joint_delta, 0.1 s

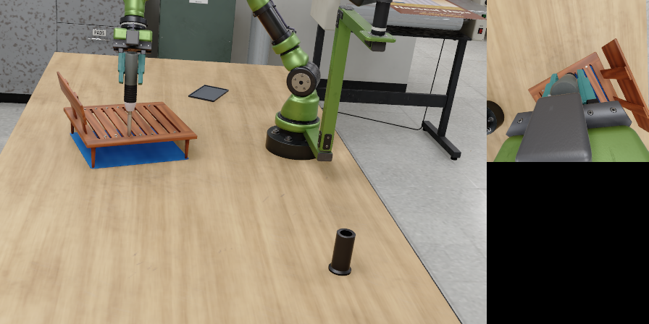R joints 21 34 43 76 -21 83 -99, 477 152 233, 1 44 -90, 100 0 1, 36. Camera 432 1802 748, -14 -90 -40, -99 11 10

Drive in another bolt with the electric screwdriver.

R500502499504501497500490
